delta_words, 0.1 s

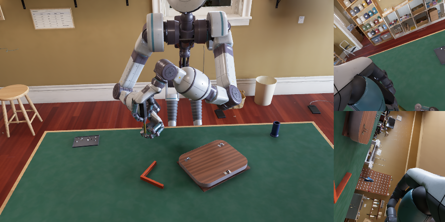R -130 864 1127, -53 18 -83, 79 -25 -56, 0, tips 24 49 133, 28 64 135, 9 55 83. L -129 735 1128, 0 100 0, 88 0 47, 22, tips 25 -37 153, 34 -79 154, 8 -79 155. Base. Camera 1795, -1 53 85, 100 3 0

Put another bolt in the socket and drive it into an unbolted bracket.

R right 0t501504498i501497498m500500500 L up 1 cw 1 close 15t500474491i497512497m500513494 B500500500
